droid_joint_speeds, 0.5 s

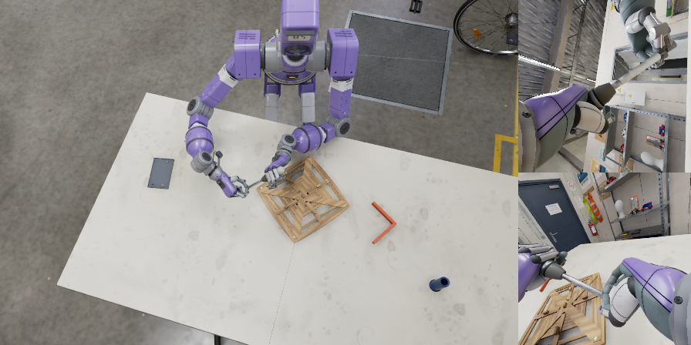R joints 57 45 -15 91 95 -61 15, 557 -191 124, -14 81 -58, 99 17 0, 0, tips 18 41 106, 19 53 108, 6 45 65, -10 42 58. L joints 59 6 -54 103 -65 -44 27, 599 -71 214, 97 22 -13, -25 68 -69, 0, tips 35 -64 102, 20 -39 67, 5 -37 66, -10 -35 60. Torso joints 356. Base. Camera 1170 -88 1689, -40 -4 -92, -1 100 -3

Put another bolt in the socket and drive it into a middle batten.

[0.01, -0.01, -0.01, -0.01, -0.01, 0.00, 0.00, 1.00, 0.000, 0.000, 0.000, 0.000, 0.000, 0.000, 0.000, 0.000, 0.000, 0.000, 0.000, 0.000, 0.00, 0.00, 0.00, 0.00, 0.00, 0.00, 0.00, 1.00, 0.000, 0.000, 0.000, 0.000, 0.000, 0.000, 0.003, 0.000, 0.000, 0.000, 0.000, 0.000, 0.000, 0.000, 0.000, 0.000]
